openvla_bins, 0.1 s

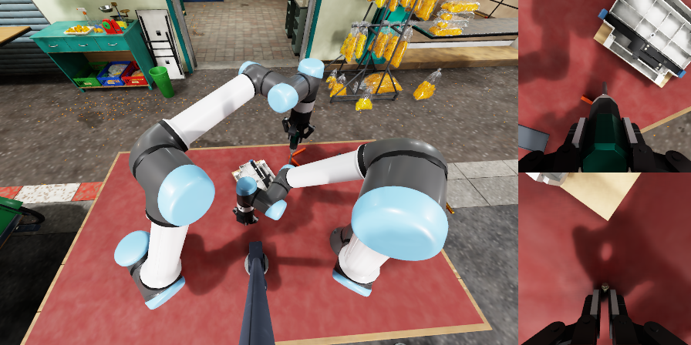R -66 236 837, -7 67 74, 90 36 -25, 8. L 157 -152 748, 0 57 82, -90 -36 25, 33. Camera 852, 0 -56 -83

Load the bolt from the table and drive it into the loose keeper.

128 128 127 128 128 128 27 128 128 128 128 128 128 0
